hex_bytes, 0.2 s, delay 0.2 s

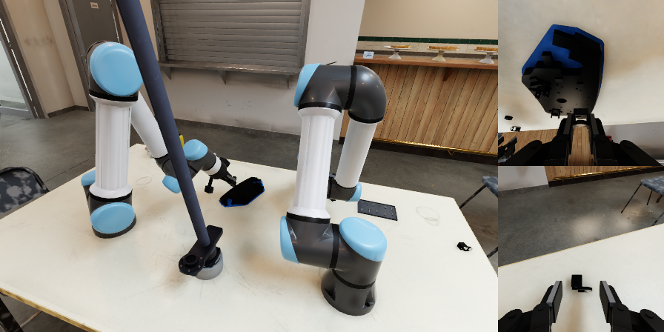R 351 620 1041, 47 65 61, 79 0 -61, 46. L -74 597 956, 40 76 51, -80 1 61, 18. Camera 682, 0 48 88, 100 -1 0

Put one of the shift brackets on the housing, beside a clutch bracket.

8008008018008008007627FF800801800800800FEC
